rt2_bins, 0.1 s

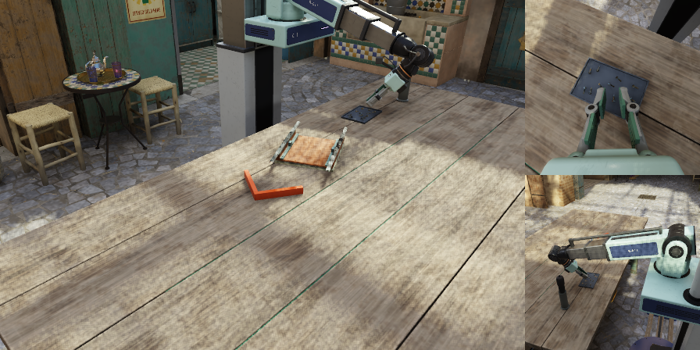R 541 -90 56, -56 -33 -75, -50 86 -1, 22. Base. Camera 1290 -1474 610, -60 63 -50, 73 68 0

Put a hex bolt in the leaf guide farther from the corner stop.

0 128 128 128 128 128 128 197 128 128 128
